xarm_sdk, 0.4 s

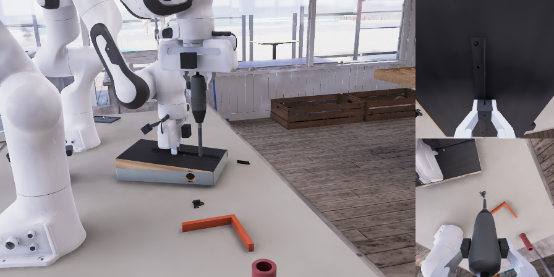R 430 -270 322, 0 0 -100, 78 -63 0, 38. L 391 -31 76, 1 -1 -100, 45 90 0, 0. Camera 260 -1189 486, 19 93 -31, 98 -21 -4
right.set_servo_cartesian([429.9, -270.2, 322.3, -179.9, 0.1, 51.1])
right.set_gripper_position(400)
left.set_servo_cartesian([391.1, -31.5, 76.5, -179.8, 0.6, 153.6])
left.set_gripper_position(0)

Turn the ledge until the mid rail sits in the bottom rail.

right.set_servo_cartesian([429.8, -270.3, 323.5, -179.9, 0.2, 51.2])
right.set_gripper_position(0)
left.set_servo_cartesian([392.4, -32.8, 74.3, -179.8, -0.3, 153.6])
